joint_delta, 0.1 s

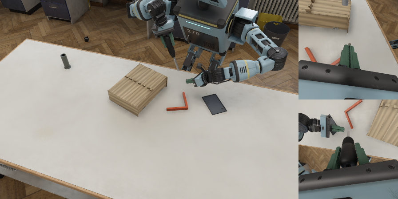R joints 135 21 -69 85 110 -93 46, 515 -18 346, 1 42 -91, 41 -83 -38, 36. L joints 126 54 -105 106 133 -43 110, 503 122 127, 0 -77 -63, -99 11 -12, 2. Torso joints 339. Base. Camera 1453 501 1107, -54 -38 -75, -56 83 -2

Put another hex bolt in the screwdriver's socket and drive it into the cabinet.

R485503499518490518507464 L487492511493532515532498 B500500500
